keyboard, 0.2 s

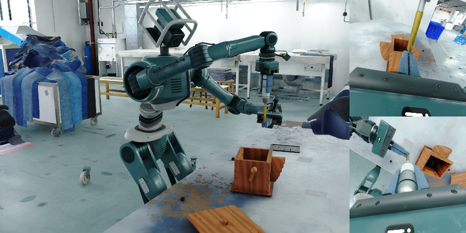R 381 262 1524, 0 100 0, 30 0 -95, 32. L 384 419 1532, -45 9 -89, -89 0 45, 2. Base. Camera 623, 0 24 97, 100 2 0

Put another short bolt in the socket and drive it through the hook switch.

R> f6 s1 x31 L> z2
